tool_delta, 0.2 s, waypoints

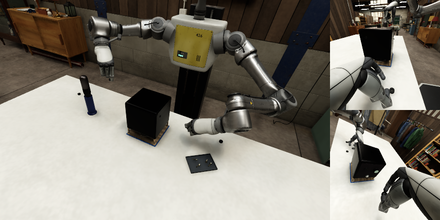R -229 393 714, 0 100 0, 34 0 -94, 2, tips 18 38 123, 19 65 123, 7 48 69, -11 46 62. L 184 550 571, -3 84 55, 100 1 5, 15, tips 16 -29 122, 18 -73 124, 7 -47 80, -11 -44 71. Base. Camera 599, 4 62 79, 100 -7 0

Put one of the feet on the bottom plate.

R514535487499500500498t500505498i500495498m500500500r500500500 L490505516500503498500t500500500i500500501m500500500r500500500 B500500500
